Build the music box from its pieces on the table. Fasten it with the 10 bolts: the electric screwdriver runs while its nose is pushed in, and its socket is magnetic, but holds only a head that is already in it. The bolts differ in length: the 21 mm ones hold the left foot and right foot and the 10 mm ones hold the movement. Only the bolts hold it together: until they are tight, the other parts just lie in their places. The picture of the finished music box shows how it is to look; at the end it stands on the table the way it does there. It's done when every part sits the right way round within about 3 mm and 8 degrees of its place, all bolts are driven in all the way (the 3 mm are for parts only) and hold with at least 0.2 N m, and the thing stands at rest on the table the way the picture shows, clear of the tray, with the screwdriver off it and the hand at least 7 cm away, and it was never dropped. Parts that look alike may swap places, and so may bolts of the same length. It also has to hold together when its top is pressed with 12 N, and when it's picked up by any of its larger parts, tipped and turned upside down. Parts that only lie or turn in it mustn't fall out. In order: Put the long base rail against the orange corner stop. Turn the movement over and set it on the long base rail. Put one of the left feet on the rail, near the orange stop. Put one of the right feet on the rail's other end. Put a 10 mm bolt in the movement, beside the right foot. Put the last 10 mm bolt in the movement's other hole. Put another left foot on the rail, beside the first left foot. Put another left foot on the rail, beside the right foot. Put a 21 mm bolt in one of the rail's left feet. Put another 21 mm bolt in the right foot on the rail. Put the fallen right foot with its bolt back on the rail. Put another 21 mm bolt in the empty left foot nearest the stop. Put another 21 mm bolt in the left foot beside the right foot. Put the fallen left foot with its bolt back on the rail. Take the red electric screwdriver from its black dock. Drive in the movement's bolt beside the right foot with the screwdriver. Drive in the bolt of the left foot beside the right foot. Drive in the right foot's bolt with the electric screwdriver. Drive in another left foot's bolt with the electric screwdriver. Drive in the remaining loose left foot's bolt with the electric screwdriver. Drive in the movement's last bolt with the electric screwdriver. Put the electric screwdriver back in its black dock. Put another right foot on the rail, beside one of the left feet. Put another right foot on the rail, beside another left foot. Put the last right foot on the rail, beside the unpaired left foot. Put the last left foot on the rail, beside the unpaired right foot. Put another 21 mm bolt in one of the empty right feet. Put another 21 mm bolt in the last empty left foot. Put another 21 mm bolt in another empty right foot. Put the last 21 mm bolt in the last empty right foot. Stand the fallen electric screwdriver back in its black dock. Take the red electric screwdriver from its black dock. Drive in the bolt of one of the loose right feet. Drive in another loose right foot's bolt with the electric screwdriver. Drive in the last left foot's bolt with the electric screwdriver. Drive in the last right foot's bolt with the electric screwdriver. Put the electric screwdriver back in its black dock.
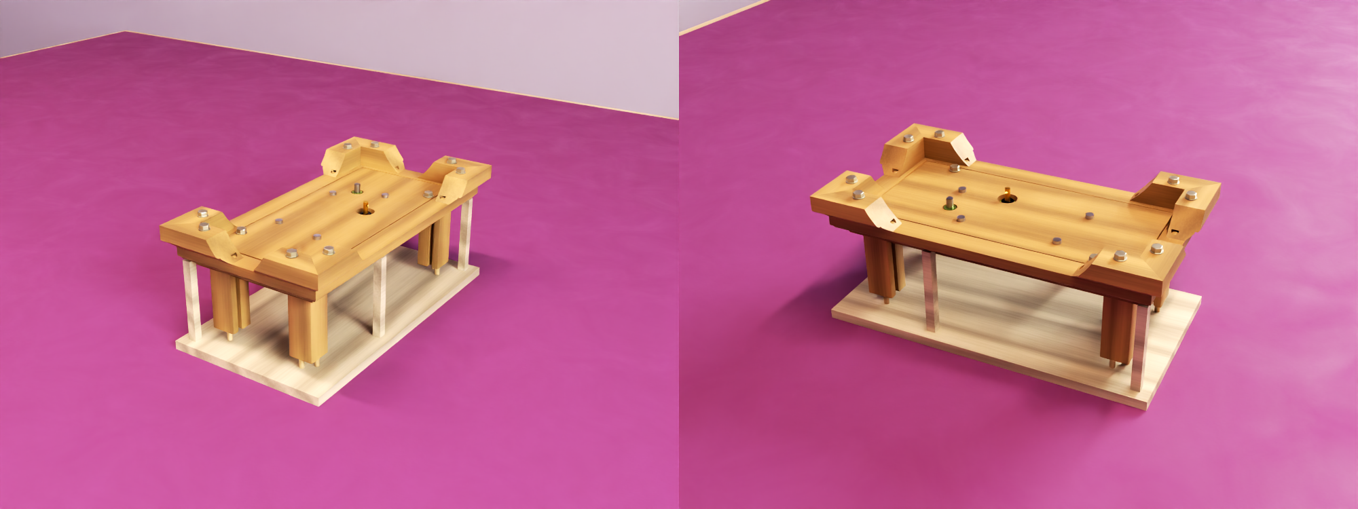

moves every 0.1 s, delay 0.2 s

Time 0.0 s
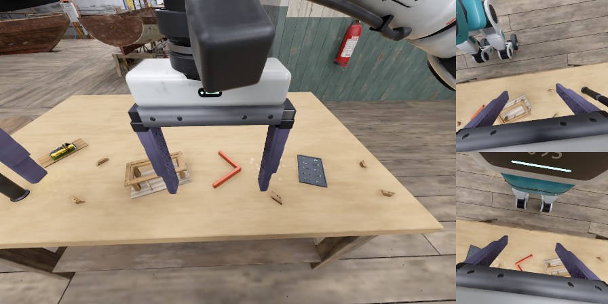C543 R497553289500600500400500497128e568507299 L403555293501600500400501497128e376494223

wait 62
L500501501
L500502503501499500500
L499504505503498499500
L498506508504498499500
L498508511505497498500
L499510515507496498500
L499512517508496498500e496507497
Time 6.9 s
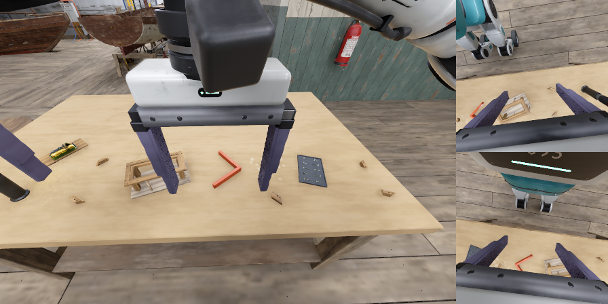C543 R496553289500600500400500497128e568507299 L402557296502600505400502495128e374496223

L499513520509495497500
L500514523511494496500
L501515525512494495500e492515496
L503515527513495494500
L506514529514495493500e491518497
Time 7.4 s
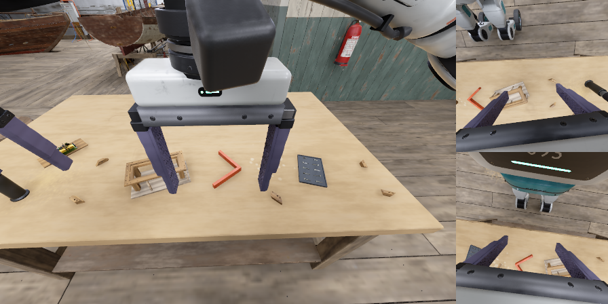C543 R496553289500600500400500497128e568507299 L402564307507597522401510486128e371502222

L510512530515495492500
L514511531516496491500e492521498
L519508532517497489500
L524505531518498487500e492525499
L530500529519499486500
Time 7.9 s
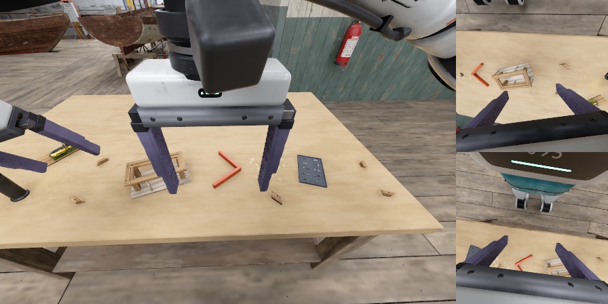C543 R497554289500600500400500497128e568507298 L407572323518586548406529483128e367514221

L536494526520501484500
L542488524521504483500
L546480520523507484500
L549470515526510487500
L549460510532514492500
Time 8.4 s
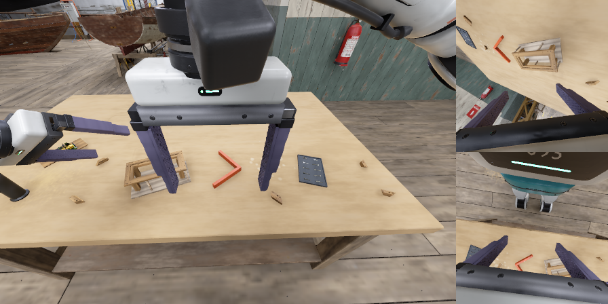C543 R496553289500600500400500497128e568507298 L426569338540554574419558502128e363528223

L544454505537516501500
L535454500541516511500e501523511
L526457498544513521500
L519462498547509528500
L517470498548507533500
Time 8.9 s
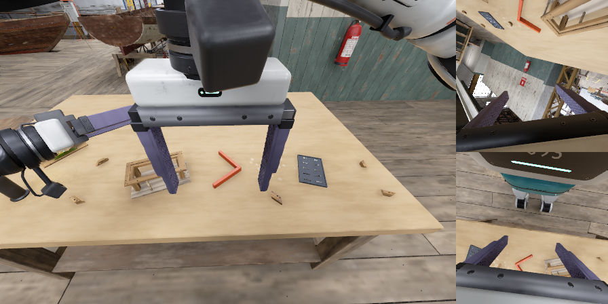C543 R497553289500600500400500497128e568506299 L449546341563504577426535558128e363542228

L516474497549505537500
L517481495550503539500
L518487493551503539500e502502515
L519494492551503539500
L519501492551504540500e502497515
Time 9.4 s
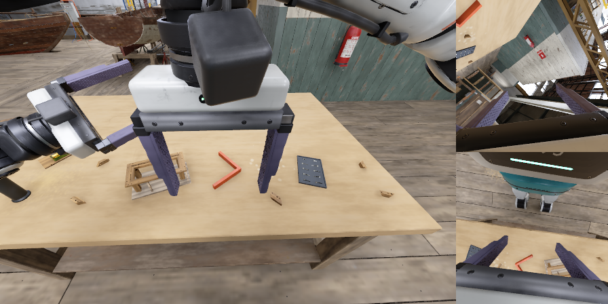C543 R495554289500600500400500498128e567507298 L457533338577485562448430549128e362546236

L520509492550505540500
L518514493549506539500e503493516
L515521495548508539500
L512525496547510540500e504488515
Re500500500 L509531495544513540500e504485515
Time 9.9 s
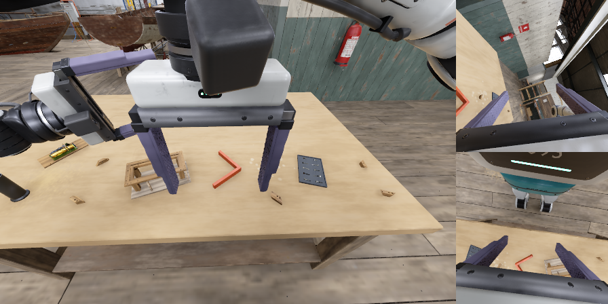C543 R495553289500600500400500498128e566507298 L467536334590498543517410461128e364543245

L506534492541516539500e504484514
L502536490535519537500e504485513
Re500500499 L499534486528521535500e505482513
L494535482521521533500e505482512
Re499503499 L489533480515521531500e506481510
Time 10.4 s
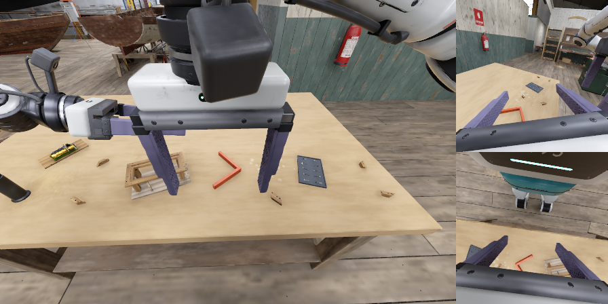C543 R495553288500600500400500498128e567507298 L471554330589537528534488407128e366535253

L484530478511521529500e506478509
L478527478507519528500
L474522479504517526500e506479506
L470519481502515525500
L468514484502513524500e507480503
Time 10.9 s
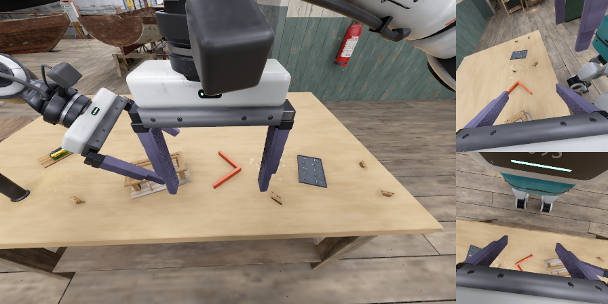C543 R495553289500600500400500498128e567506298 L462570319564576511492521402128e369524256

L466510486501512523500
L466506488500510521500e506482502
L468503491500508519500
L470500493500507517500e505485500
L473499494499505515500
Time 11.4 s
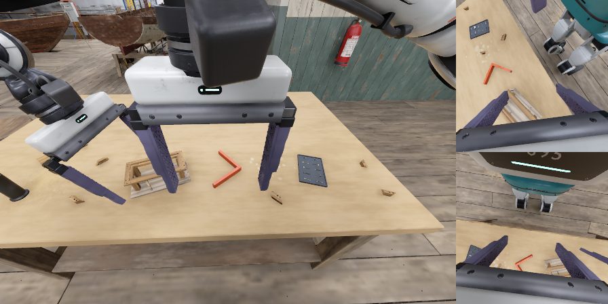C543 R496553289500600500400500497128e568507299 L446576311529596503463514408128e374515257

L476497495499504513500e504488499
L480497496500504511500
L484497497500503508500
L489497498499501506500
L493498499
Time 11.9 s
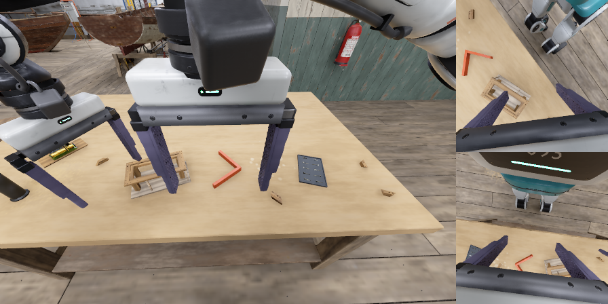C543 R497553289500600500400500497128e568507298 L433575309505600501453503412128e375511256

L497499499500500502500
hold
hold
hold
hold
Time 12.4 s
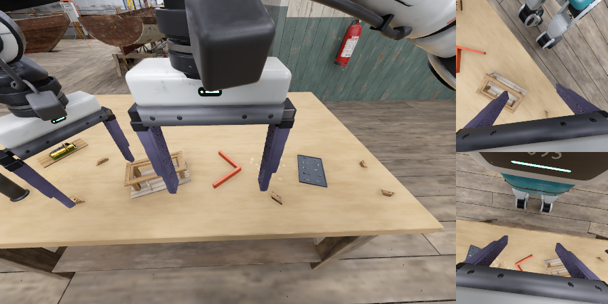C543 R497553289500600500400500497128e568507298 L430574308500600501452500412128e376510256

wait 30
L502499498499500498500e500497498
L506498495498500496500
L512495490497500493500
L517493484494501490500
L521491481493501487500
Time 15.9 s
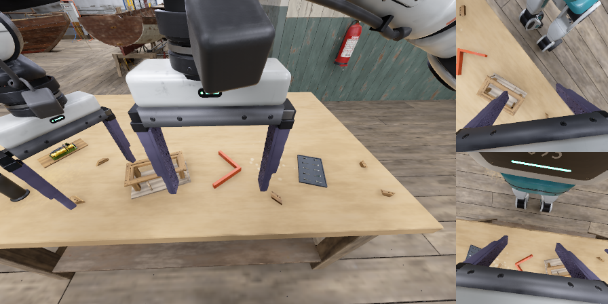C543 R497554289500600500400500497128e568507299 L433573306506600498452501412128e375510255

L523490479492500485500
L523489479492500485500
L521490481493500486500
L516492485494500489500
L511495490496500493500
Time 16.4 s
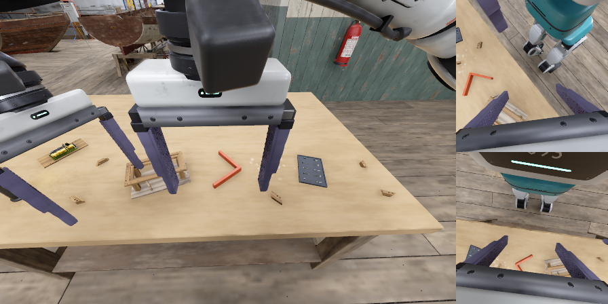C543 R497554289500600500400500497128e568507299 L445568295531594485452502412128e372514252

L506497495498500496500
hold
hold
L500500500
hold
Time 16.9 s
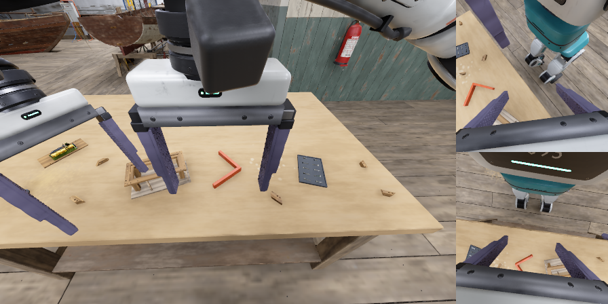C543 R497554289500600500400500497128e568507299 L448566292538591481452502412128e371516251

hold
R499500500 L499500499 B500500504
R497500500500499500500 L497500498500499500500 B500500512
R494500499500498500500 L494500496500498500500 B500500520
R492500499500497500500 L491500494500497500500 B500500527
R491500499500497500500 L491500494500497500500 B500500534
R491500499500497500500 L492500494500497500500 B500500541
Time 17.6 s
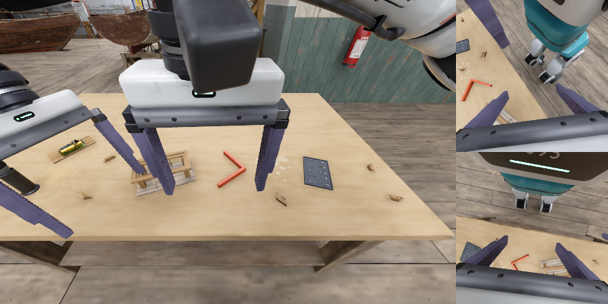C543 R493551286500600500400500492128e564504297 L443564287538591483456502410128e369515243

R492500499500497500500 L492500493500497500500 B500500547
R492500499500497500500 L491500493500497500500 B500500553
R492500499500497500500 L492500494499497500500 B500500559
R492500499500497500500 L493500495499497500500 B500500565
R493500499501497500500 L493500495500497500500 B500500569
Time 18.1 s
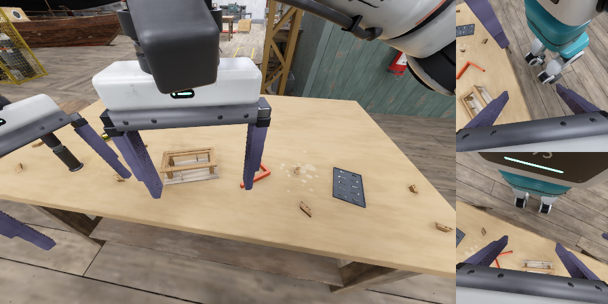C543 R484557287500600499401500484128e555510300 L435569283540591486464501407128e363524236

R494500499 L494500495 B500500573
R495500499500498500500 L495500495500498500500 B500500576
R496500499 L496500496 B500500579
R497500499500498500500 L497500497500499500500 B500500581
R497500499 L498500497500499501500 B500500582
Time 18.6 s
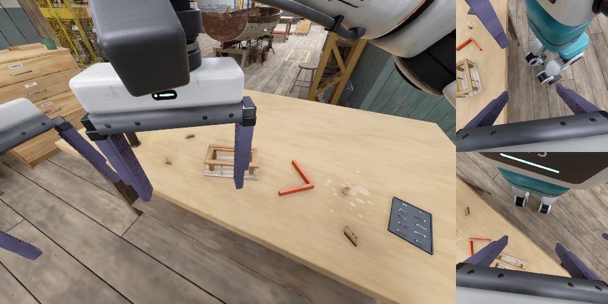C543 R482555287501600500402501479128e553508301 L434568281541590488469502405128e364526230

L498500498 B500500582
R499500500 B500500582
B500500581
B500500580
R502500500 L501500501 B500500577
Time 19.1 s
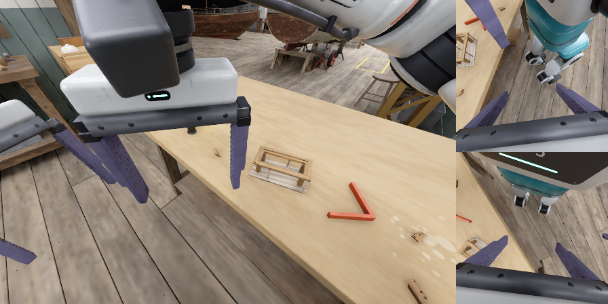C543 R479556290501600500403501477128e549510306 L430569283541591489471501404128e361528232

R503500500500501501500 L502500502 B500500574
R503500501 L503500502500501500500 B500500570
R504500501500501500500 L504500503500502500500 B500500566
R504500500500502500500 L505500504500502500500 B500500562
R505500501500502500500 L505500504500502500500 B500500556
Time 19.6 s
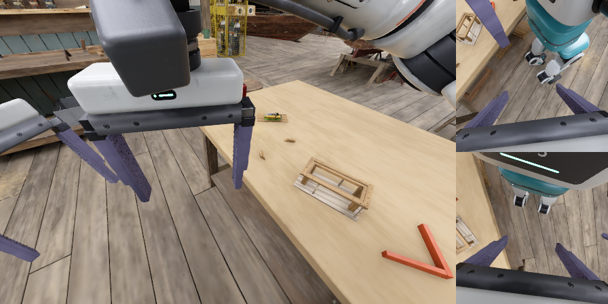C543 R483553287500600500402500480128e554506302 L434565282540591488468502405128e363523232

R506500501500502500500 L506500505500502500500 B500500550
R508500501500503500500 L507500506500503500500 B500500543
R508500501500503500500 L507500506500503500500e505490509 B500500536
R508500501500503500500 L508500506500503500500 B500500529
R508500501500503500500 L508499506500503500500 B500500523
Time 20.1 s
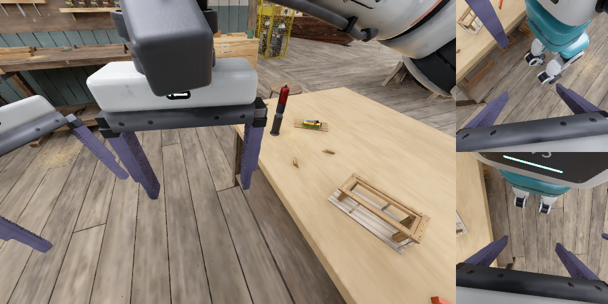C543 R486552291500600500401500487128e557506303 L437565289540591485461501408128e364519242

R508500501500503500500 L509500506500503500500 B500500515
R509500501500503500500 L509500507500503500500 B500500507
R510500501500503500500 L509500507500503500500 B503500501
R508500501500503500500 L508500506500503500500 B511500500
R504500501 L505501504 B522500500
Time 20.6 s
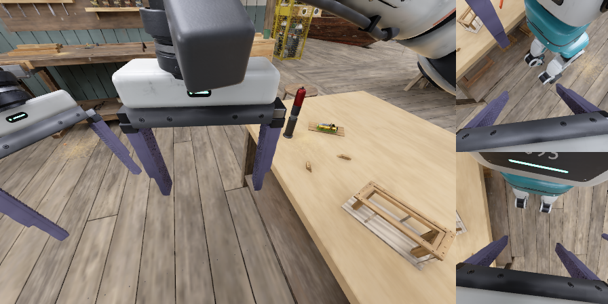C543 R495554289500600500400500495128e567508298 L446566291538591481453501412128e370517250

R501501502 B532500500
R501501502 L501501502 B541500500
L501500501 B549500501
R500500501 L500500501 B555500501
B560500500
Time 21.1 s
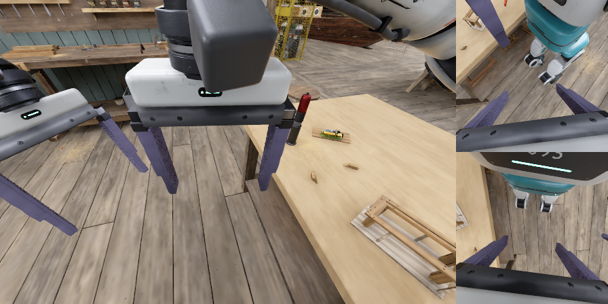C544 R493555290500600500400500495128e565509301 L444568293538591481453501412128e368517251

L500500500500501500500 B564500500
B567500500
B567500501
R500500500500501500500 B566500501
B564500500
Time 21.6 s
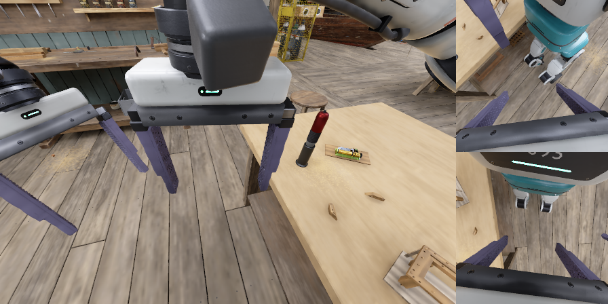C543 R498554296500600500400500496128e570508306 L450567299538591481452501412128e374516257

B560500500
B554500500
R500500499 B548500500
B540500500
B531500501
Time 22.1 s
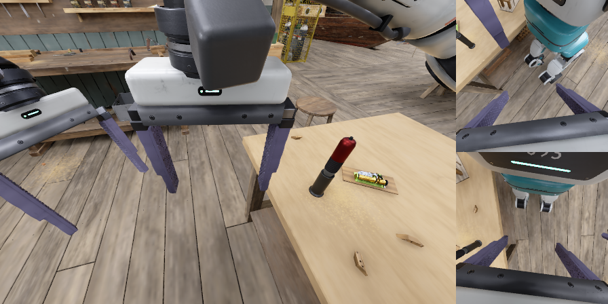C543 R493552293500600500400500498128e565506302 L445565297537591480451501413128e368514256

B521500501
B511500500
B503500498
R502499499 L501499500 B499500493
R504500500500501500500 L504500503500501500500 B499500486
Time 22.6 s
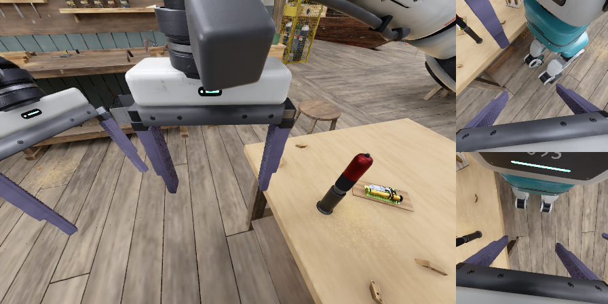C543 R497552289500600500400500498128e569506299 L448565293538591480451501413128e372514252

R507500501500503500500 L507500505500502500500 B500500477
R509500501500503500500 L509500506500503500500 B501500470
R509500500500503500500 L510500506500504500500 B501500463
R508500499500503500500 L510500506500504500500 B501500456
R508500500500503500500 L509500505500503500500 B500500450
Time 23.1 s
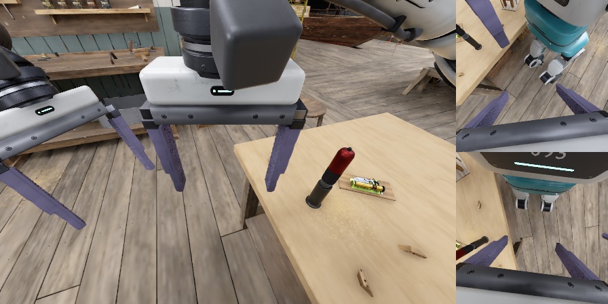C543 R502554288500600500400500505128e574508295 L454567295536591478445501417128e375514259

R508500500500503500500 L509500504500503500500 B500500444
R508500499500503500500e509497498 L508500504e507493507 B500500439
R508500500500503500500 L508500505500502500500 B500500434
R507500500500503500500 L507500504501503500500 B500500429
R506500500 L507500503 B500500425
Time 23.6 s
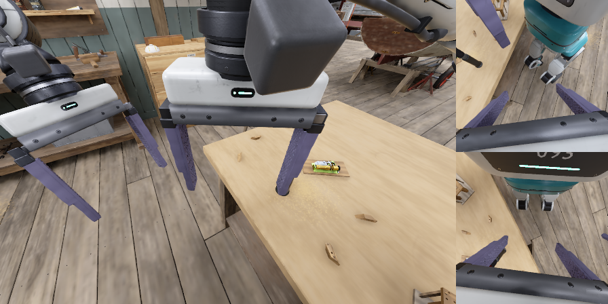C543 R510554288500600500401500513128e582508293 L462566299534591475439501421128e383510267

R505500500500501500500 L506500503500502500500 B500500423
R504500499499502500500 L505500502 B500500421
R503500499 L504500502500501500500 B500500419
R503500500500501500500 L503500501 B500500417
L502500501 B500500417
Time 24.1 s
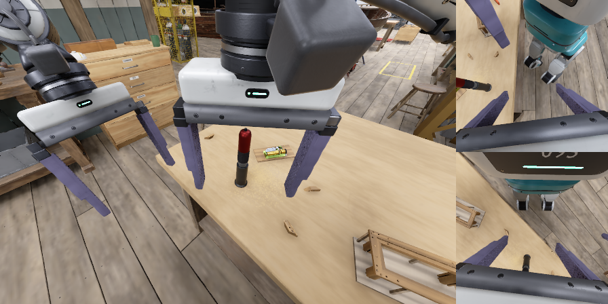C543 R513552291500600499401500517128e585506294 L466565303533591473436501423128e386508274

B500500418
B500500420
L499500499 B500500421
R499500500 L498500499 B500500424
R497500500500499499500 L497500498 B500500427
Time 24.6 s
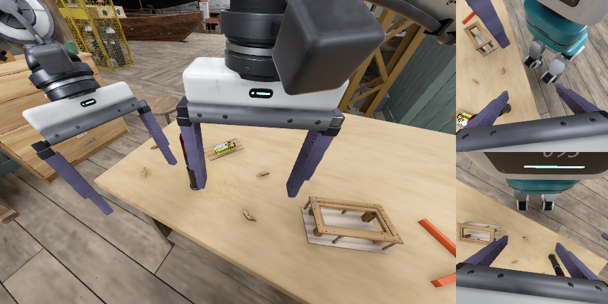C543 R513554287500600500402500517128e585508290 L465566300533591473435501424128e385509271

R496500500 L496500498501499500500 B500500431
R496499500500498500500 L495500498500498500500 B500500436
R495499500 L494500497500498500500 B500500441
R494500500500498500500 L493500496500498500500 B500500446
R493500500500497500500 L493500496500497499500 B500500452
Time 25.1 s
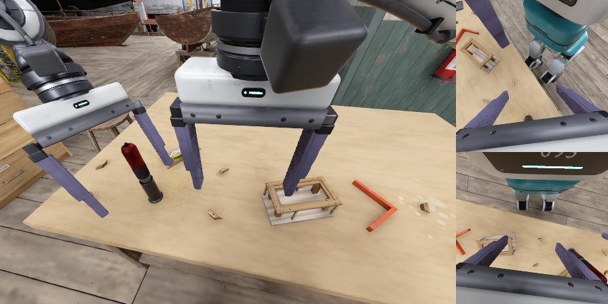C543 R508555286500600500401500513128e580509291 L460568297534591475438501421128e381512265

R493500500500497500500 L492500496500497500500 B500500459
R492500500500497500500 L491500496500497500500 B500500467
R492500500500497500500 L491500495500497500500 B500500474
R491500500500497500500 L491500494500497500500 B500500481
R491500500500497500500 L491500494500497500500 B500500488
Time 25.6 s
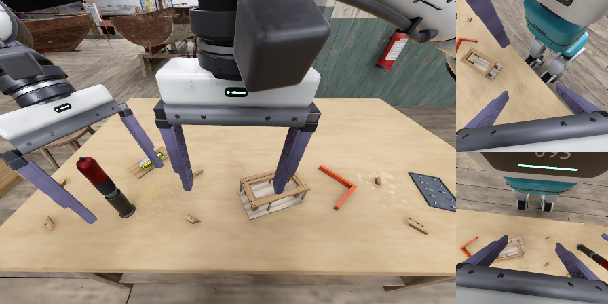C543 R500552284500600499400500507128e572506290 L451565292536591477443501418128e372511257

R491500500500497500500 L490500494500497500500
R492500500500497500500 L491500495500497500500
R493501500501497500500 L493500496500498500500
R496500500 L496500498500499500500
L499500499500499500500
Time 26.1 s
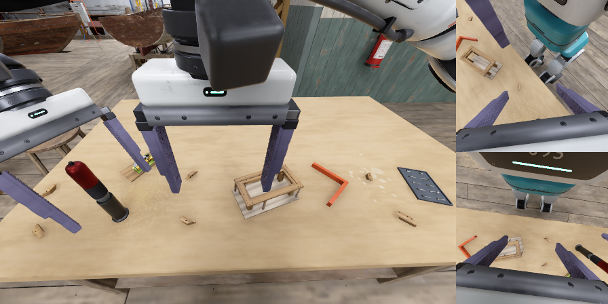C543 R494552284500600500400500500128e566506292 L445565289537591480449501414128e368514250

L500500499
hold
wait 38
R500500500500500500496
R502503502500502500500
R505506505500505500500e508497498
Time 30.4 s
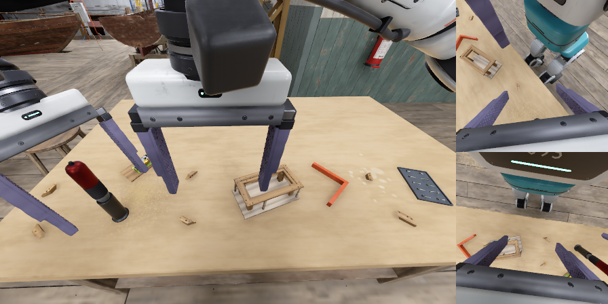C543 R493552284500600500400500499128e565506292 L445565288537591480450501413128e367514249

R509511510500509500506e515494495
R513515515500513500500
R516519518500515500500
R518521519500517500500
R518521519500518500500
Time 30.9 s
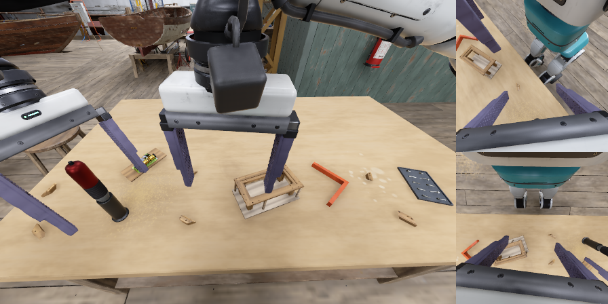C544 R498561290500600500402500518124e572509292 L444567288538591480451501413128e367516248

R518521520500517500500
R518522520500517500500
R518522519500518500500e518508497
R518521519501518500500
R517521519501517500500
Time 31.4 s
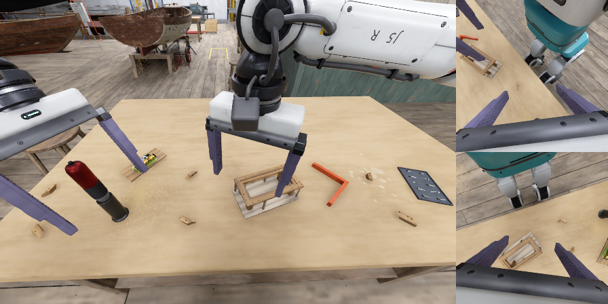C543 R509570301500600499413500550124e583512290 L445564288537591480450501413128e367514249

R517522520500517500500
R517521521500517500500
R518521520500517500500
R518521520500517500500
R517522520500518500500
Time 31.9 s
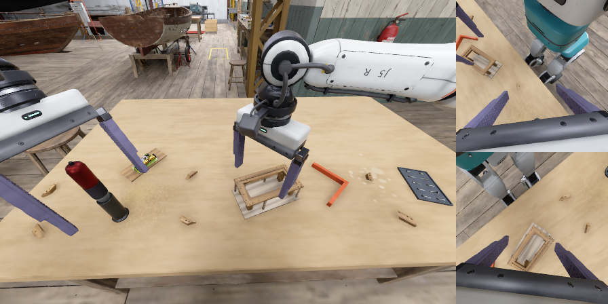C543 R519582311500600499435500576124e591519288 L445565288537591480450501413128e367514249

R516521520501518500500
R516520518501516500500
R515518516501514500500
R512514512500511500500
R508508508500507500500
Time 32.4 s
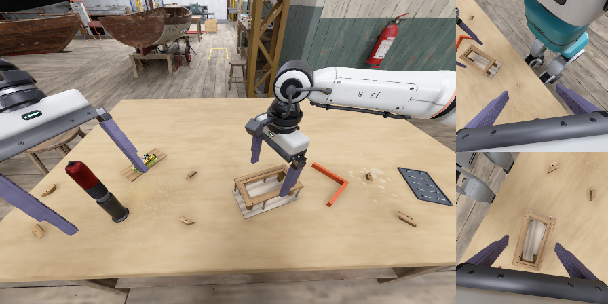C543 R529594321500600500461500592124e596525287 L445565288537591480450501413128e367514249

R503504504
R501501501500501500500
R500500500
hold
hold
